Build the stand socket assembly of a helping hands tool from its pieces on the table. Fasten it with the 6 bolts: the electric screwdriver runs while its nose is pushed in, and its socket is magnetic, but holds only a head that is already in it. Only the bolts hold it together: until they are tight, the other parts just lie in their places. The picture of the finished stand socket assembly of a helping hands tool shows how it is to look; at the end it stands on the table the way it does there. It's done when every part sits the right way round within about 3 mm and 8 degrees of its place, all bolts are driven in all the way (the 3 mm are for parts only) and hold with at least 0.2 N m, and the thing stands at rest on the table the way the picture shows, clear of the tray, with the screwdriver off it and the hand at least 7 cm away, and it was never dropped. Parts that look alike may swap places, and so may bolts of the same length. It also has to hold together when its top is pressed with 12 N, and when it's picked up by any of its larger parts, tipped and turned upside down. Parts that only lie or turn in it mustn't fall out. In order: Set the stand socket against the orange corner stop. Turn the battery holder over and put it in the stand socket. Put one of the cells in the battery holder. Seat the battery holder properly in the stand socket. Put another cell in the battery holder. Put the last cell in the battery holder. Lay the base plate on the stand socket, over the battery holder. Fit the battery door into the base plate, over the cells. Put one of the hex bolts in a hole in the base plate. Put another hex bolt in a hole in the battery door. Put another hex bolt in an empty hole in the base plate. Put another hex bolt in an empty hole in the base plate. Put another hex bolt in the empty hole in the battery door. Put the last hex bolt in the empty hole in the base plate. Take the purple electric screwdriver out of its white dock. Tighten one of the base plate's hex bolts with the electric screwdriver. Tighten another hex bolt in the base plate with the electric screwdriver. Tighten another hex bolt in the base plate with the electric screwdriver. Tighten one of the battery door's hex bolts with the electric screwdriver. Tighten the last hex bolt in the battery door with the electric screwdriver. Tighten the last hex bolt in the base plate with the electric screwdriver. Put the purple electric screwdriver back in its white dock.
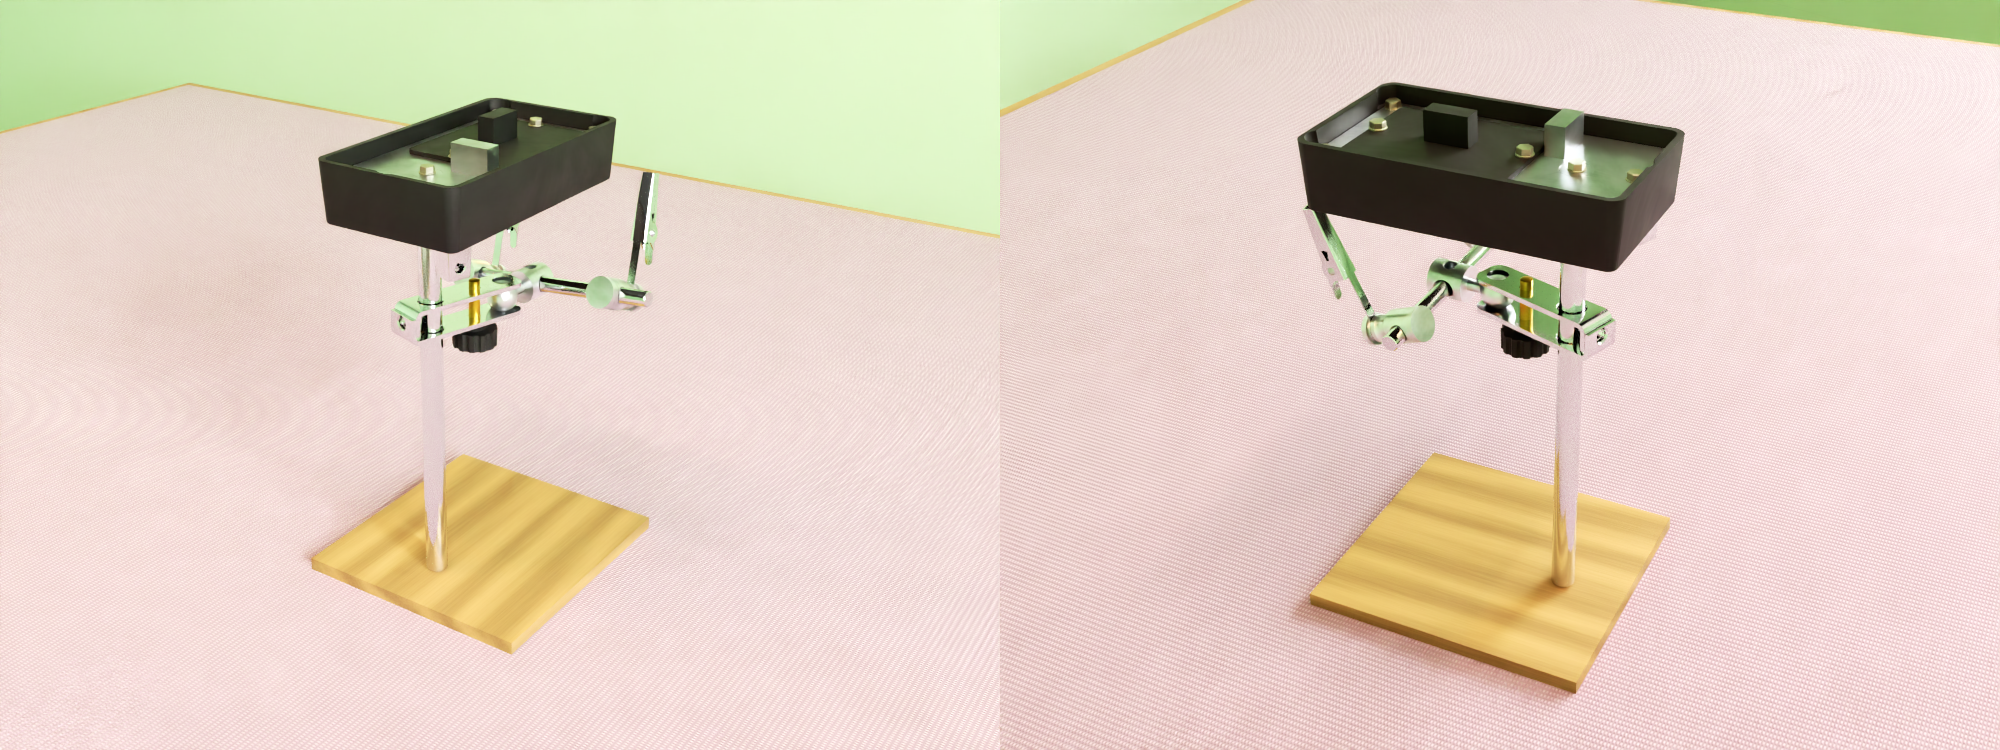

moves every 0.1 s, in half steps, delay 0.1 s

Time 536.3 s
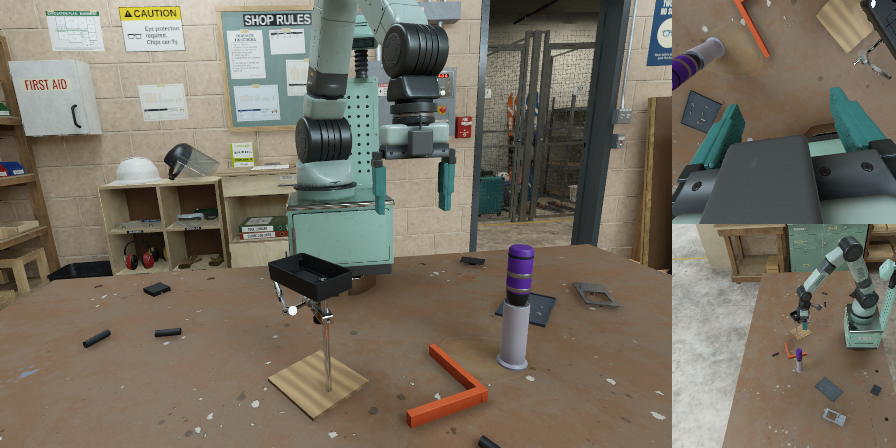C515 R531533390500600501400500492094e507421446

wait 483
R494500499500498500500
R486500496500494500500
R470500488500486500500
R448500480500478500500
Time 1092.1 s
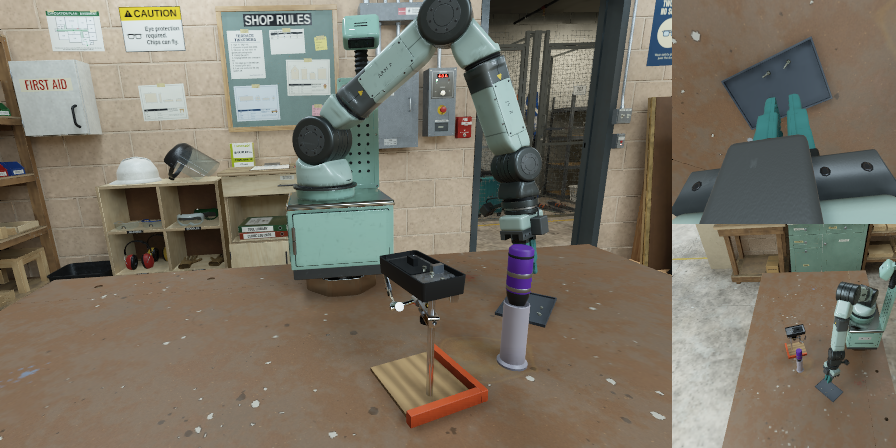C515 R603584431510599488419501441012e560453445

R520562525506504508500
R513538513504504505500
R506522508
R503510503
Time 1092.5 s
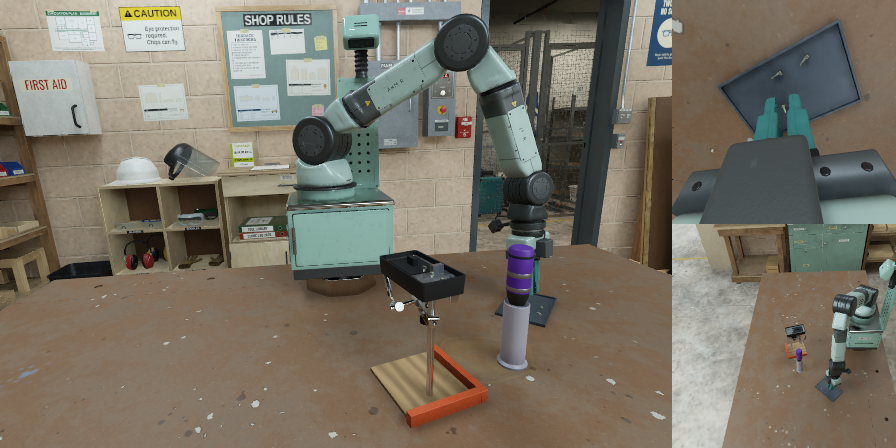C515 R606594435505599491418499443012e566462443

hold
hold
R499500498
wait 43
R500502500
R501504502500498500500
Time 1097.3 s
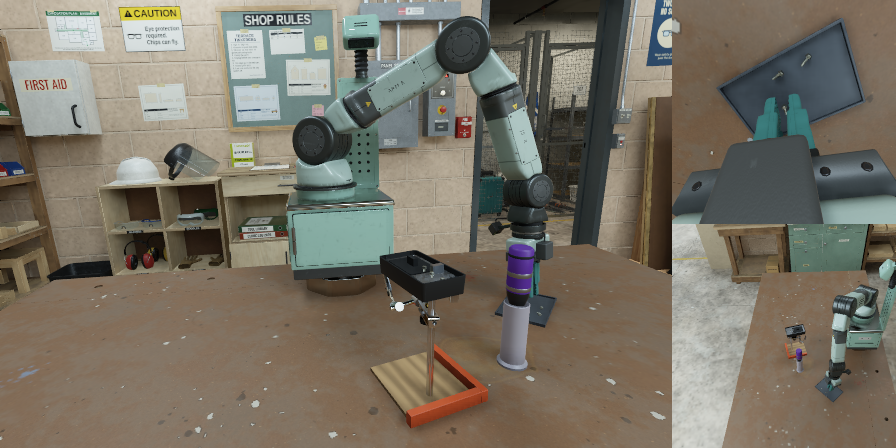C515 R606594435505599491418499443012e566463443

R503508500500494500500
R503512500500492500500
R502516499500492500500
R502516499500494500500
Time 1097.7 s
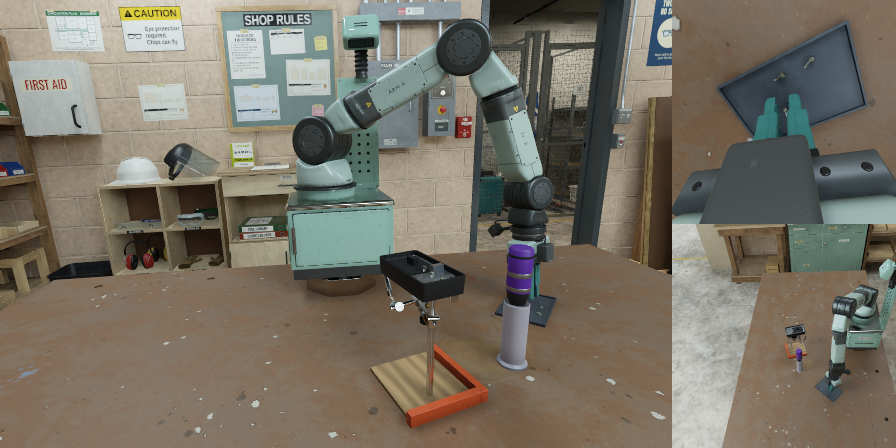C515 R606596435506599491420499440012e567465443

R503514497500496500500
R503510500
R501506502
hold
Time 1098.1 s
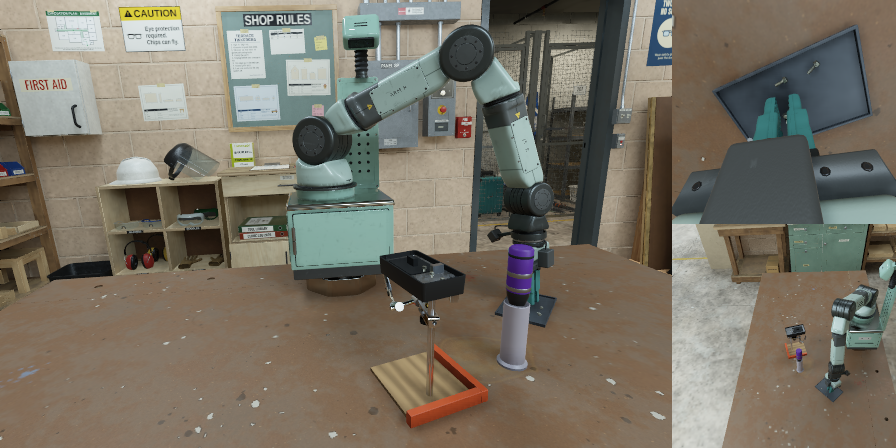C515 R607599435506599492422499438012e568467443

hold
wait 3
R500502500
R502504499
R502506499
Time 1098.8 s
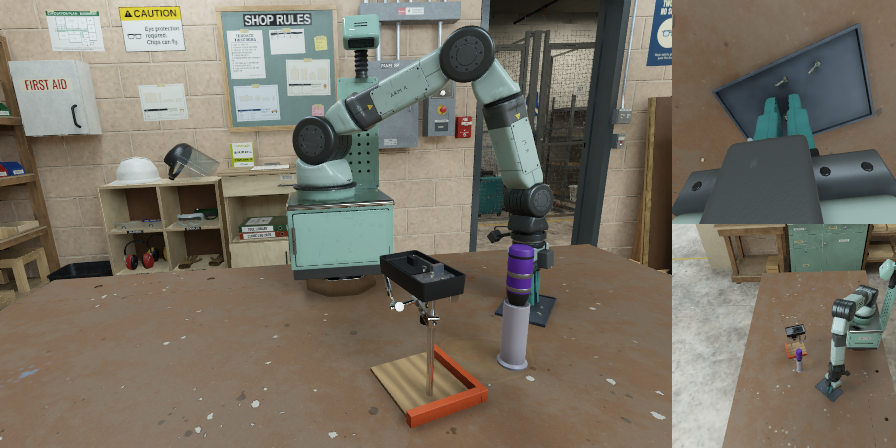C515 R607599435506599492422499438012e568467443

R500506500
R500500500
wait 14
R500500500500500500488
hold
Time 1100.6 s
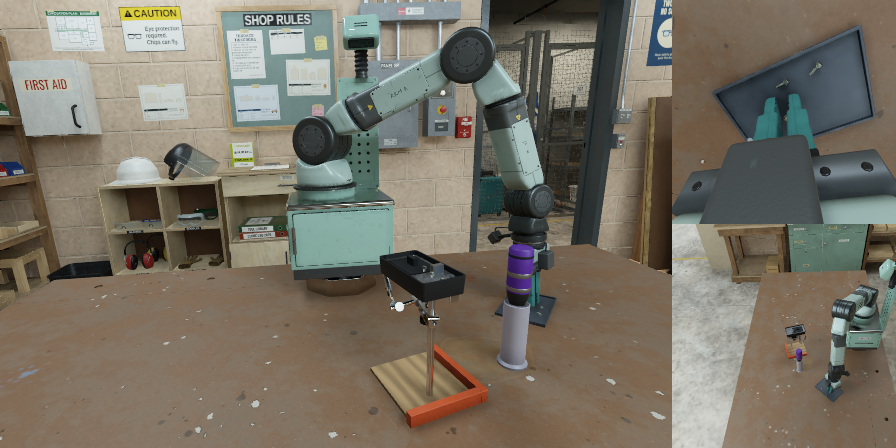C515 R607599435506599492422499438012e568467443

hold
hold
hold
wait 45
R498496501
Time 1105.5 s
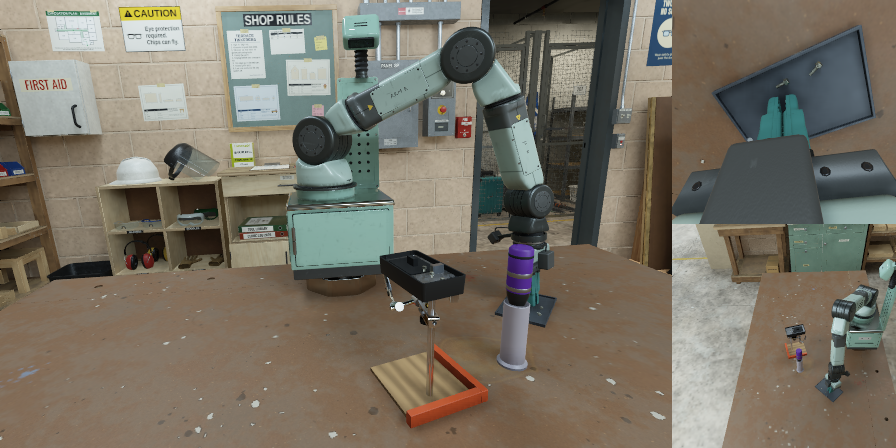C515 R607599435506599492422499438006e568467443

R497490500
R493478495498502501500
R488464489498506504500
R478446482495512509500
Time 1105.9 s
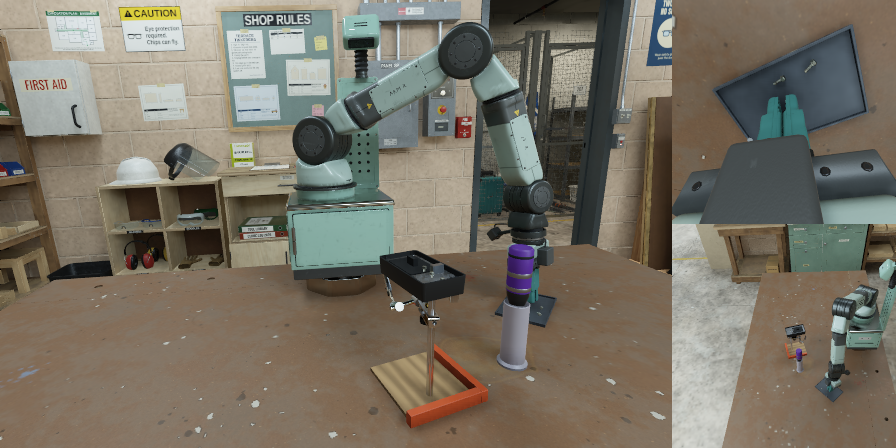C515 R606595434505599491421498439006e566463443

R466432474492516512500
R454422465488522514500
R445420457487528518500
R437420450483532521500
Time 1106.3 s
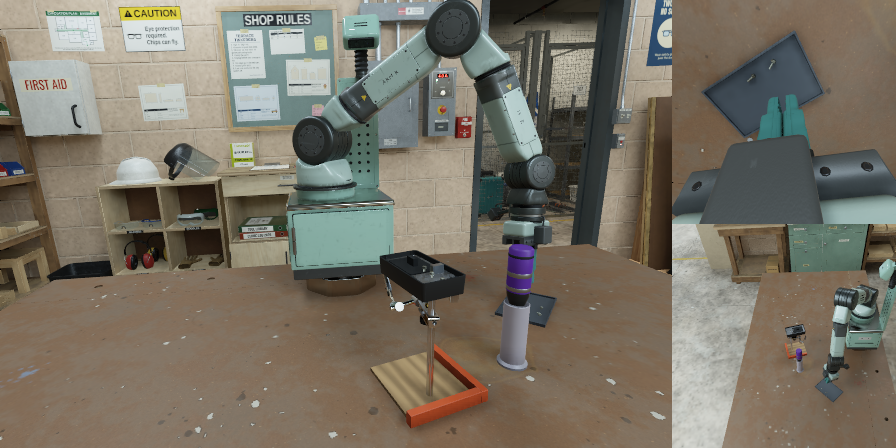C515 R597579427493598483413486453006e560452445

R435422447482532522500
R431422445479534522500
R428424445476536522500
R429432450472536520500
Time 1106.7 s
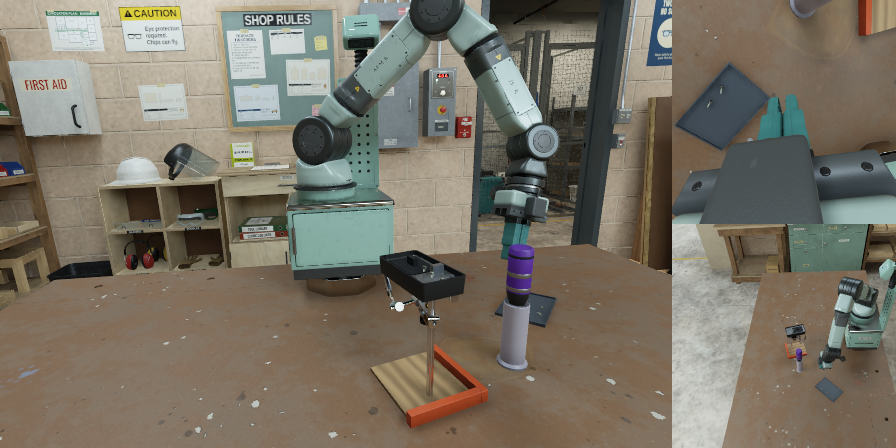C515 R582563416473593474408467478006e553443449

R429436450468538521500e489480522
R422440447465540523500
R415442442459542523500
R414452444456544522500
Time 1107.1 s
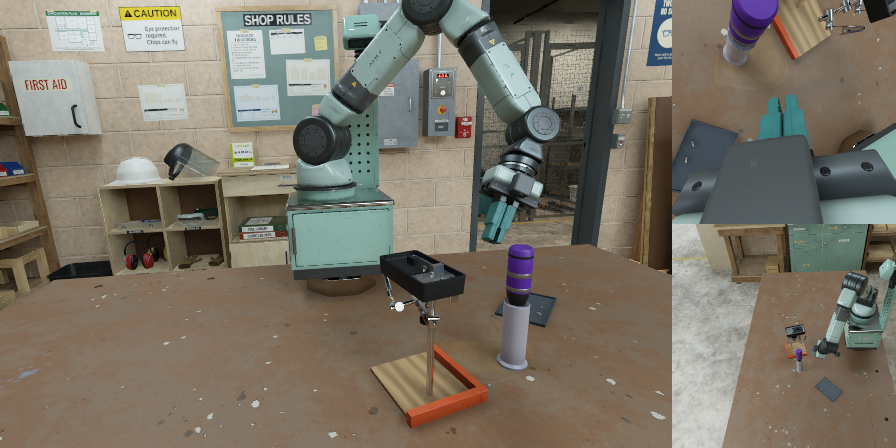C515 R569552406454581464412454509006e552440453

R419460447455542521500
R427472454454538519500
R431480458451536519500
R434486466450536517500
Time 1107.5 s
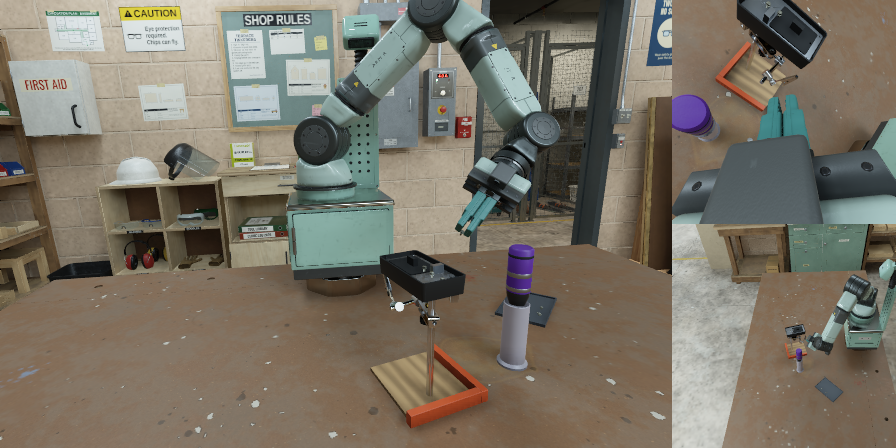C515 R550544395430557457430454554006e558445456

R437488469448532516500
R440490474446530515500
R447492479446528515500
R455494485448526516500
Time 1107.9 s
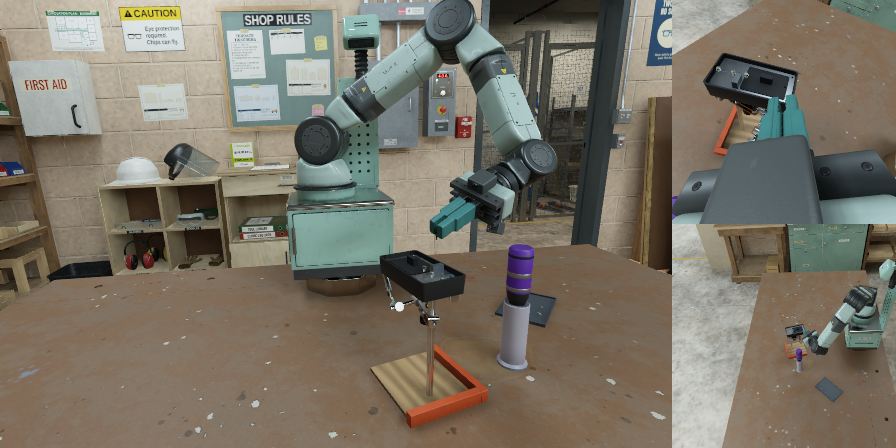C515 R538541389415532458450474582006e567456456

R461498490450524514500
R469500494459518513500
R476502496469514509500
R484504500479508506500
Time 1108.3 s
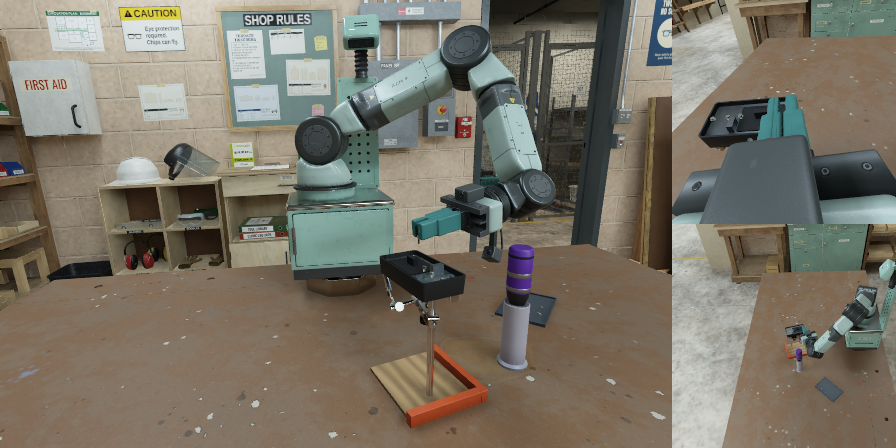C515 R531541388407511464463497593006e574469456

R493508501490504503500
hold
hold
hold
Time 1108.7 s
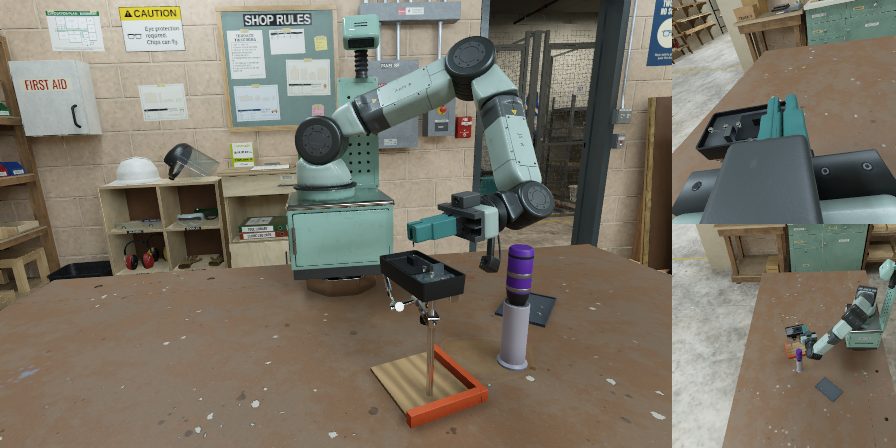C515 R530542388407508465465501594006e575471456

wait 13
R500500500499500498500
R500504500
R500506500
R502510499
R502512499
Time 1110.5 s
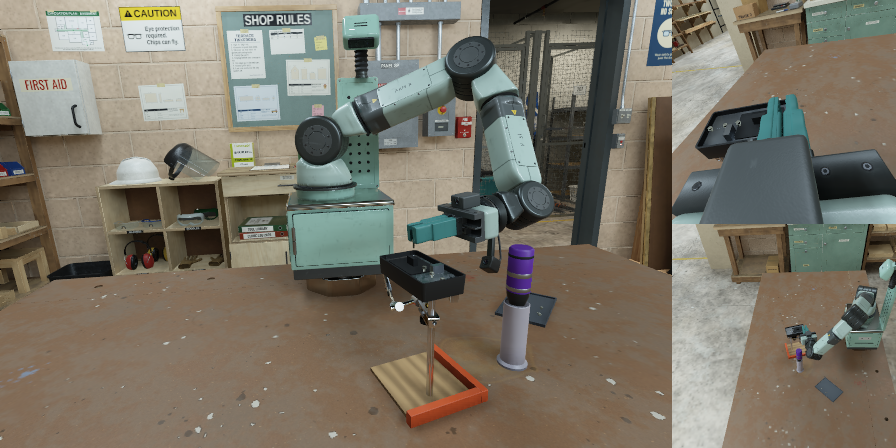C515 R530543388407509465465501594006e575472456

R502512499
R500510500
R500506500
hold
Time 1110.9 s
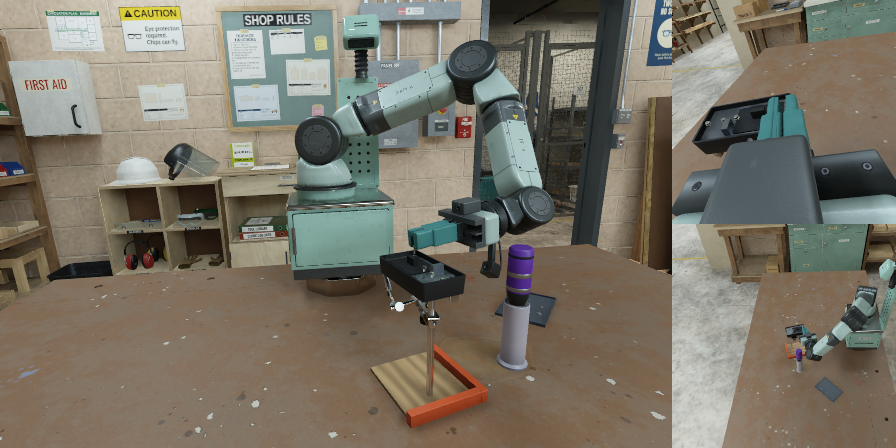C515 R530545388407509465465501594006e576474455

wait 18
R500500500501500502500
R500500500499500506500
R500502500498500507500
hold
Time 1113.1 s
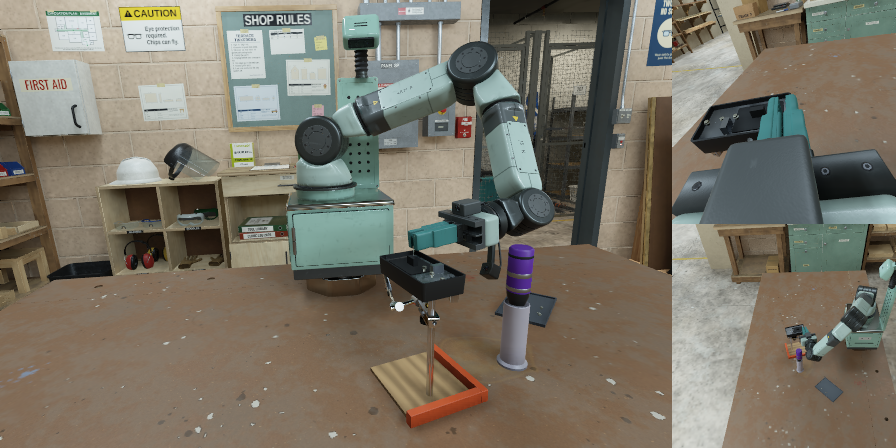C515 R530545388407507465465501594006e577476455

R500504500
R500504500
R500506500
hold
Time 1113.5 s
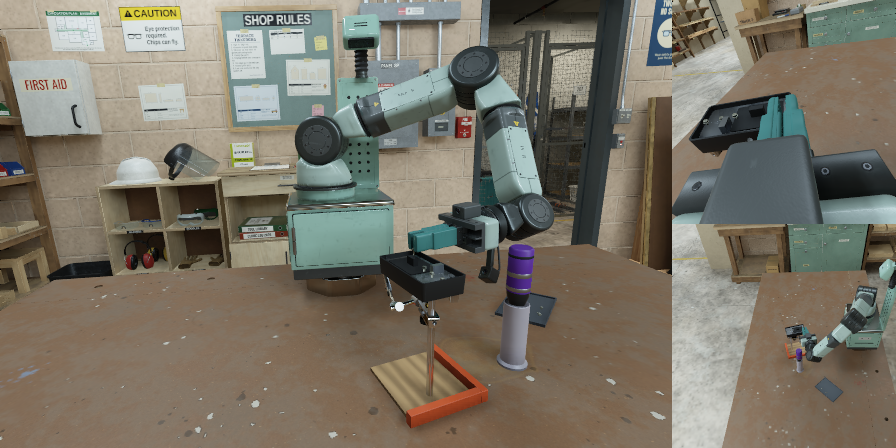C515 R530546388406506465465501594006e577477455

hold
hold
hold
hold
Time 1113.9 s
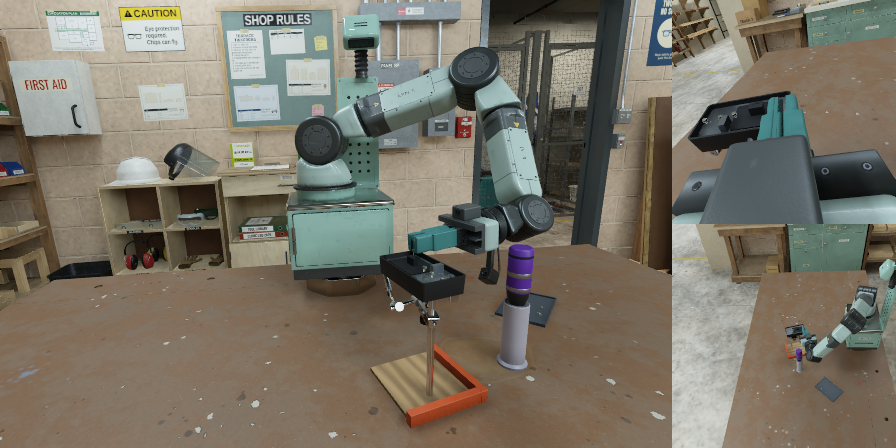C515 R530546388406506465465501594006e577477455

hold
hold
hold
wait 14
R500500500501500502514
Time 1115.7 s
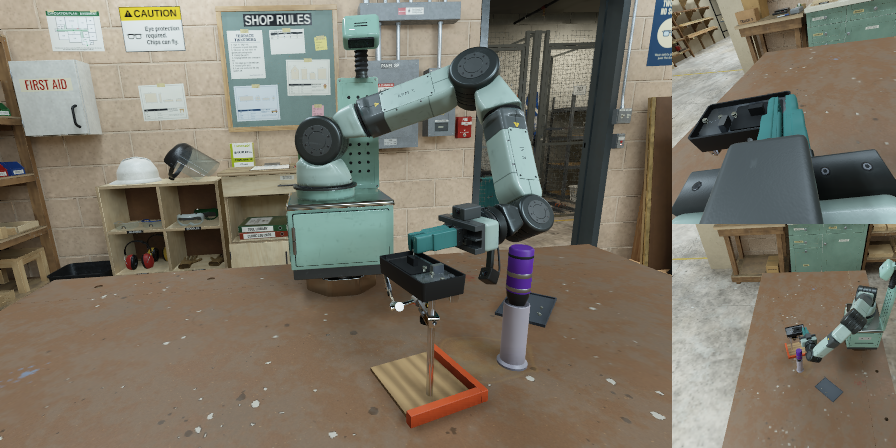C515 R530546388406506465465501594006e577477455

R500500500501500502505
R500500500500500500500
hold
hold
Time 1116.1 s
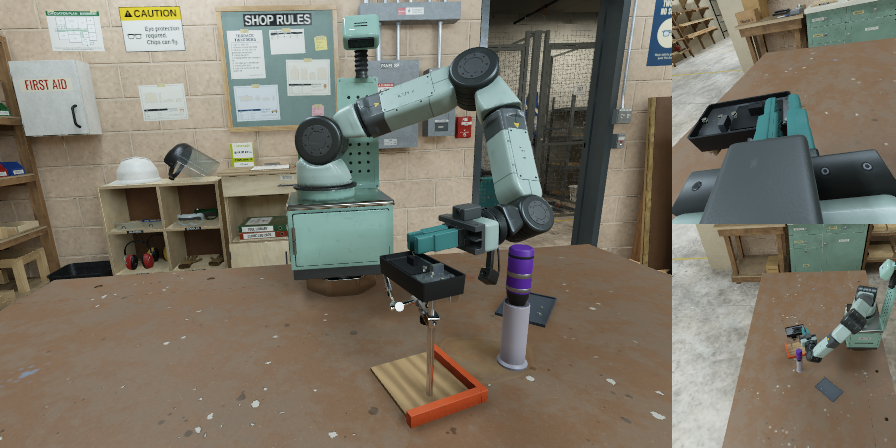C515 R530546388406505465465500594011e577477455

hold
hold
hold
hold
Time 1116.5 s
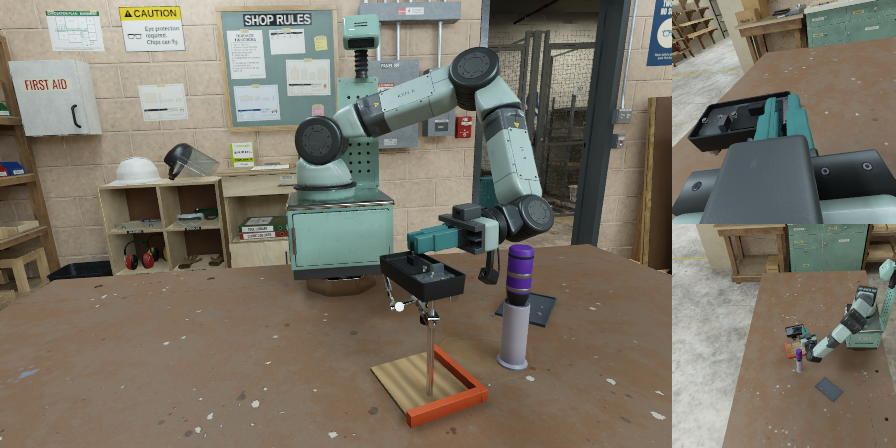C515 R530546388406505465465500594011e577477455

hold
hold
hold
hold
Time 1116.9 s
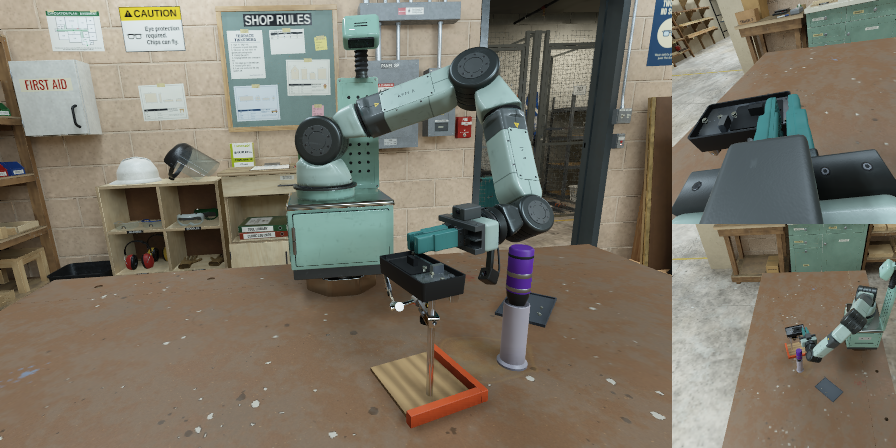C515 R530546388406505465465500594011e577477455

hold
hold
hold
hold
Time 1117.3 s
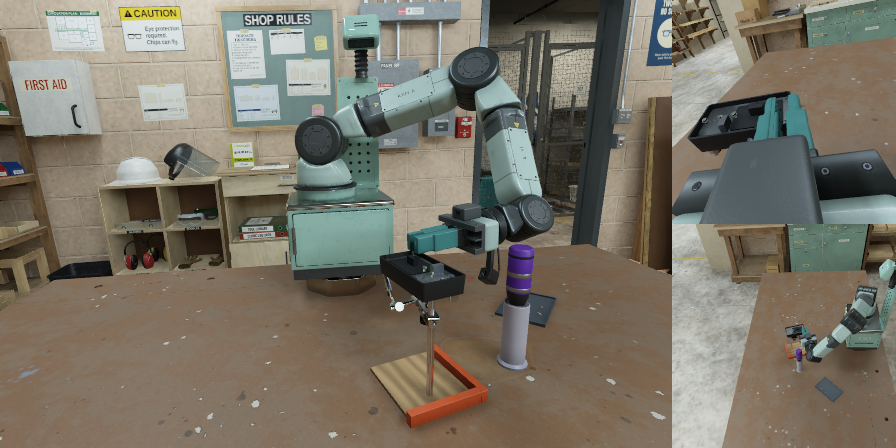C515 R530546388406505465465500594011e577477455

hold
hold
hold
hold
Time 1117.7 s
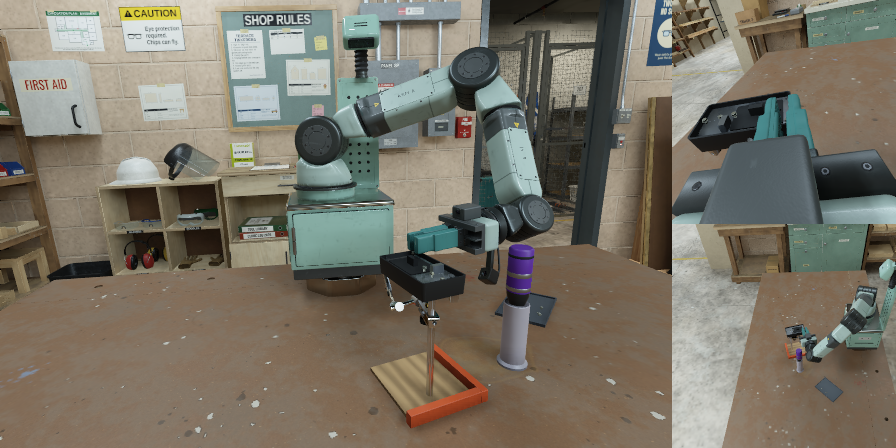C515 R530546388406505465465500594011e577477455

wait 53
R500498500
R501492502
R503486503
R508480507501502494500
R518474513504504486500
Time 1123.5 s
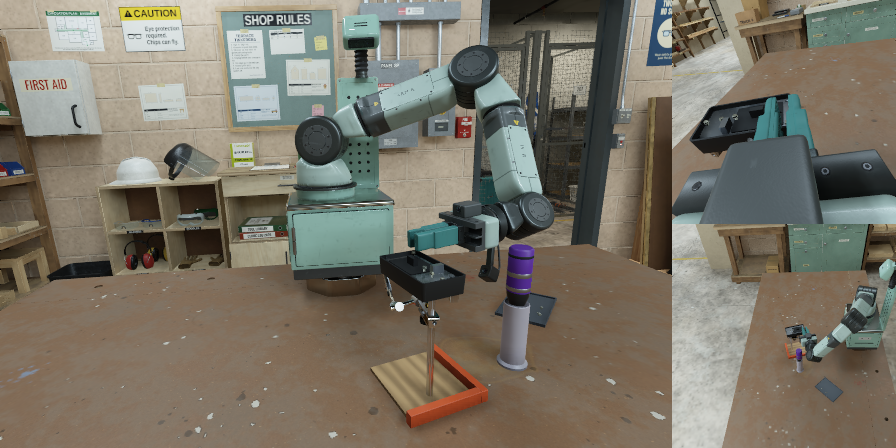C515 R531544388406506465465500594011e576474456

R536468522507508477500
R553470531509512467509
R575474540511516456500
R590482548513520446500
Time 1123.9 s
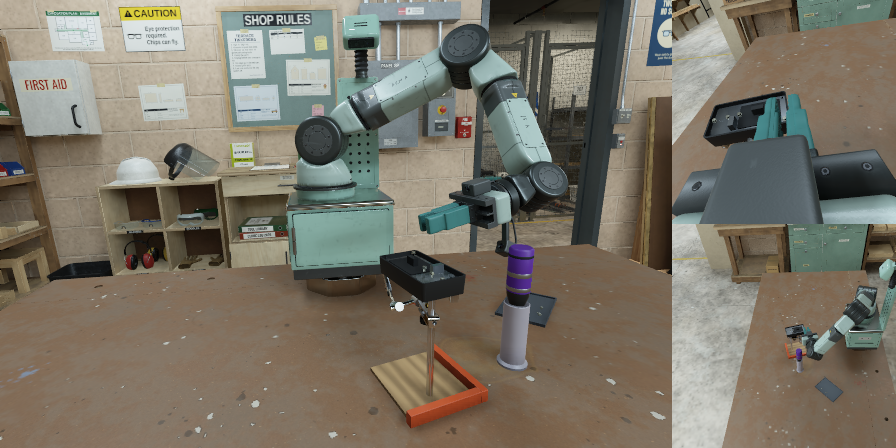C515 R539538393408526472472502596015e569459458

R595492552512522442500e451432493
R599504554511522440500
R600522551508520440500
R596538546508520443500
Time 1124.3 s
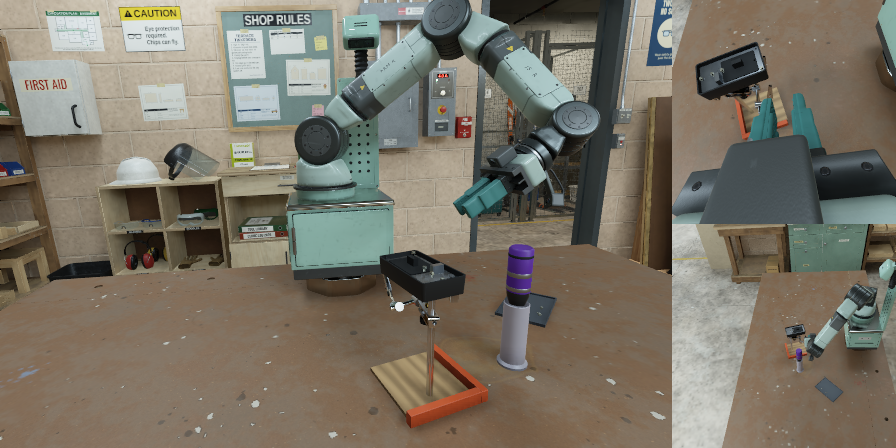C515 R560537404424563488487502599020e561447457

R595556545506520444500
R588570540503518449500
R578580537502514455500
R569586532500514459500
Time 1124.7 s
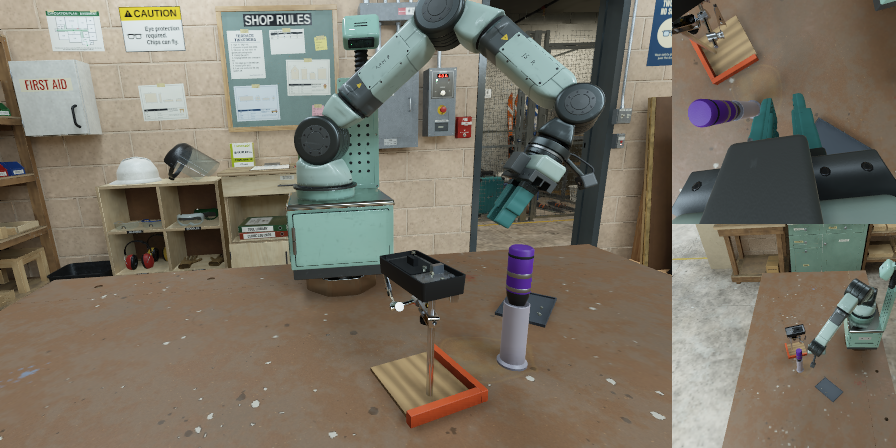C515 R578549413452588498500502600020e560447456

R564596528499514460500
R558602525498512463500
R555604520499510467500
R552604520499510470500
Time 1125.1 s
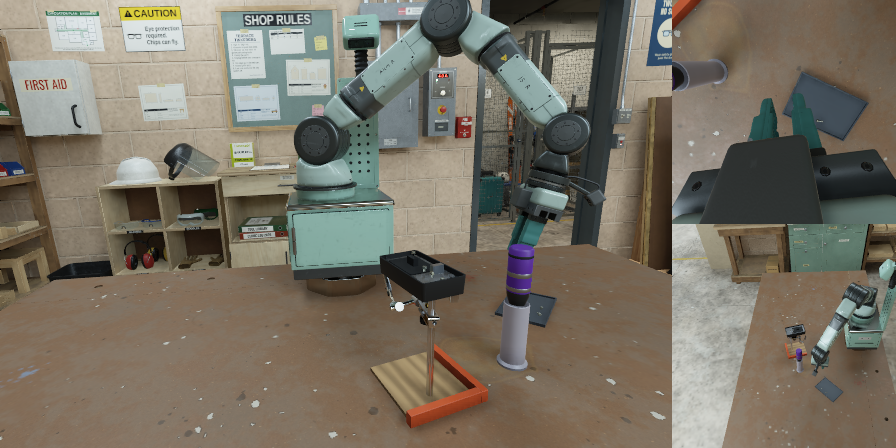C515 R592569419477597501509501600020e564453453

R543596519499508473500
R537586517498508476500
R530572515498506481500
R520556509497504487500
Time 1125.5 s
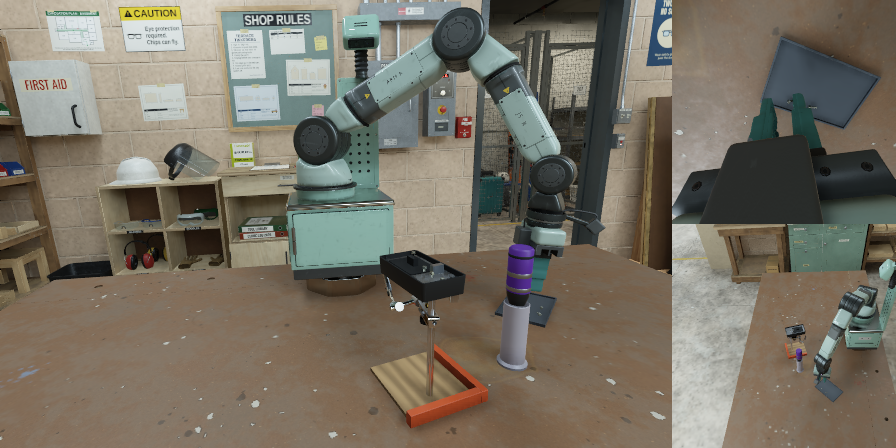C515 R600585422493600501514500599020e567460450

R512536506498502491500
R504522502
hold
hold
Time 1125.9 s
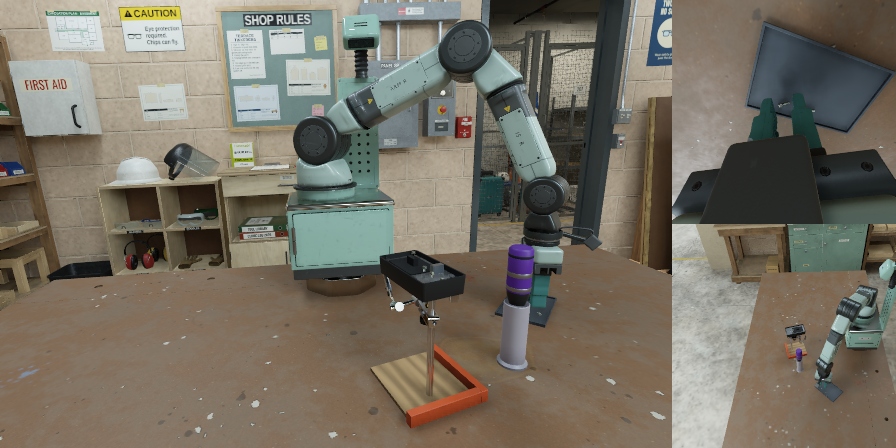C515 R603594424499600500516500599020e570465448

R500500500
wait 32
R500502500
R502508499
R502514499500498500500
R499518498500496500500
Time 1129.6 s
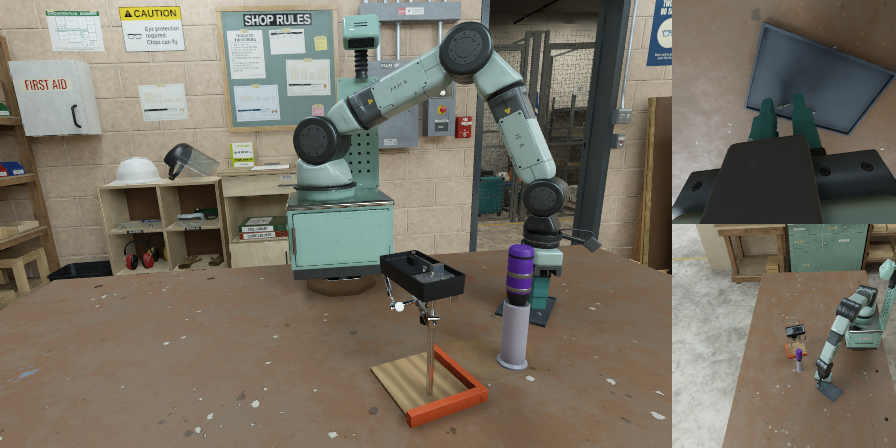C515 R603595423499600500516500599020e570467448

R499518498500496500500
R499518498
R499514498500498500500
R500508500
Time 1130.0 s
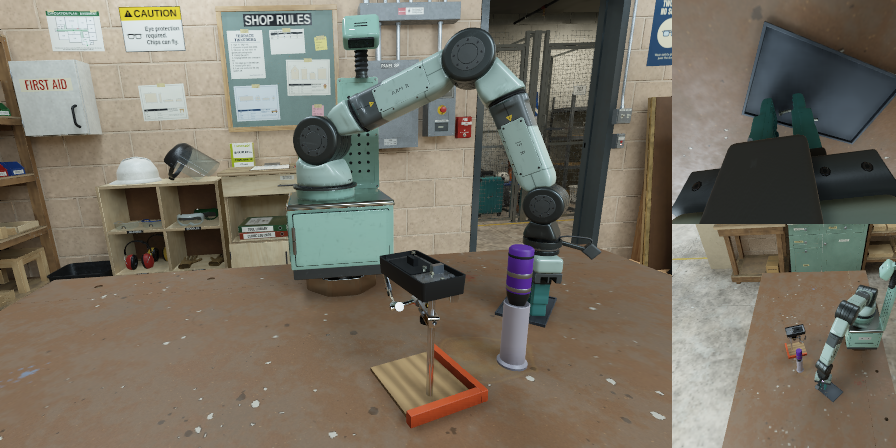C515 R603599423499600500514500599020e571469447

R500504500
hold
R500500500500500500480
hold
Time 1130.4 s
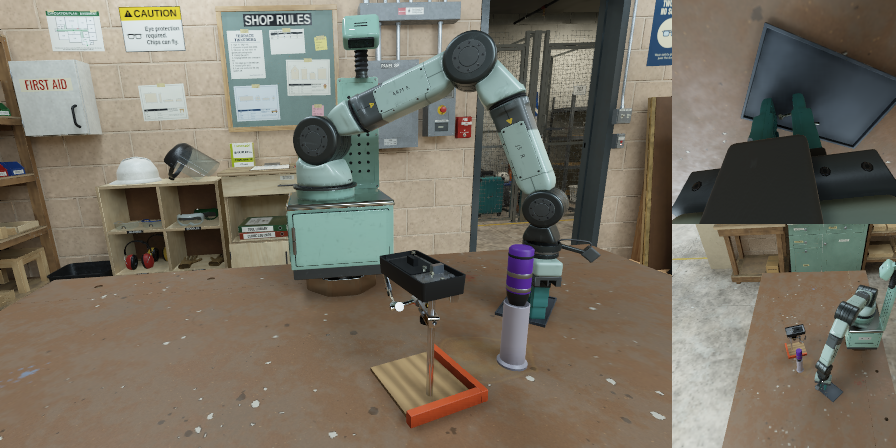C515 R603600423499600500513500599020e571470447

hold
hold
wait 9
R500496500
R497490503
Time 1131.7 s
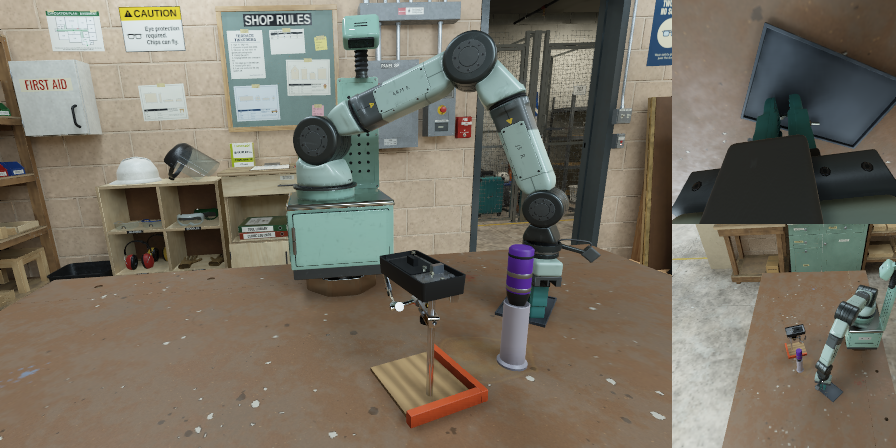C515 R603600423499600500513500599013e571470447

R494486505
R489488509
R484492513
R483498514
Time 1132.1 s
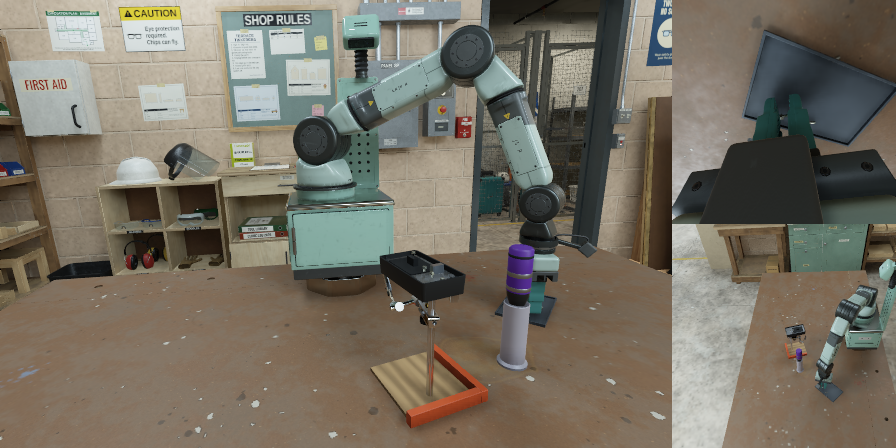C515 R601597425499600500513500599013e570466448

R486504511
R489510509
R495512504
R498512501
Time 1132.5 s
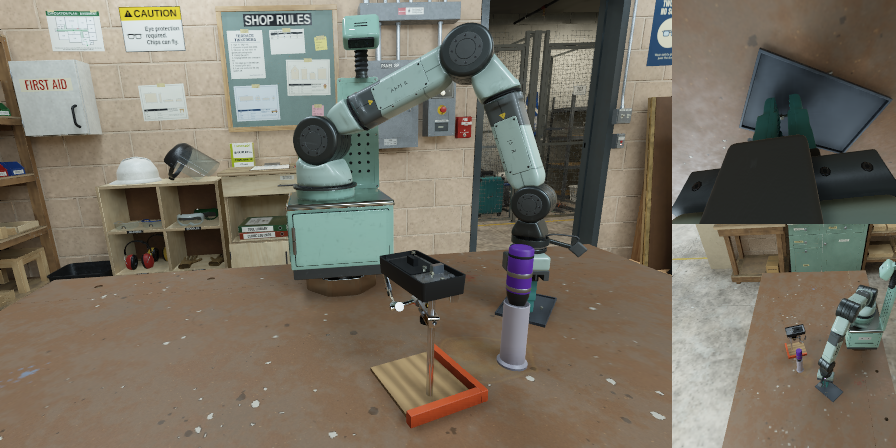C515 R599598427499600500513500599013e570466448

R500508500
R500504500
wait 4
R500500500500500500515
R500500500500500500507
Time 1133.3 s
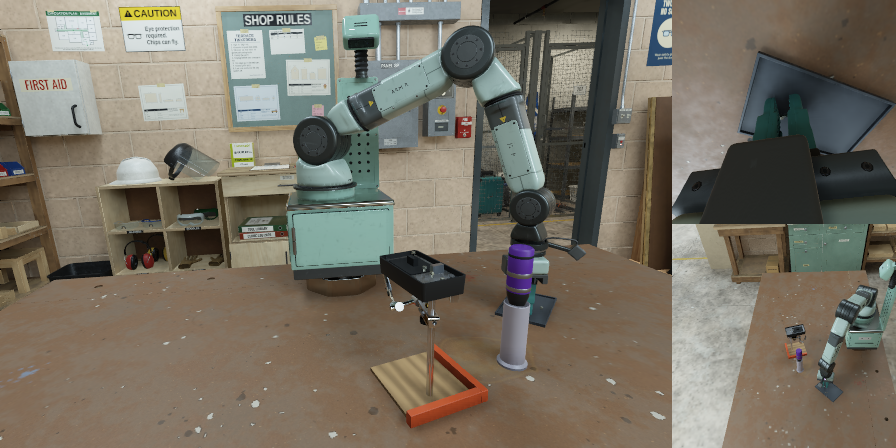C515 R598600427499600500513500599013e571467447

hold
hold
hold
hold
